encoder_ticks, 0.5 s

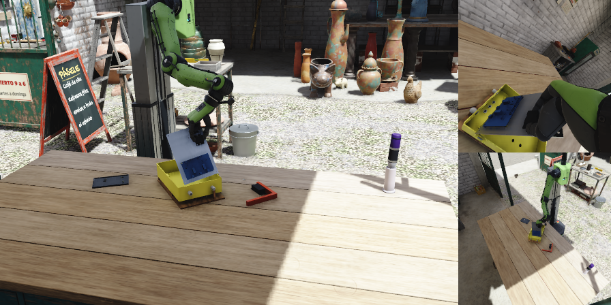R joints 27 37 53 -106 107, 400 -561 981, -9 9 -99, -69 -72 0, 14, tips 15 27 123, 15 67 126, 7 45 63, -10 43 56. Torso joints 904. Base. Camera 1126 -2126 1590, -33 87 -37, 94 35 -3
2356,2470,2655,843,3261,14,15,27,123,15,67,126,7,45,63,-10,43,56,904,0,0,2048

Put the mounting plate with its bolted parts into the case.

2394,2479,2590,878,3345,0,20,63,107,23,26,105,7,44,63,-10,43,56,904,0,0,2048
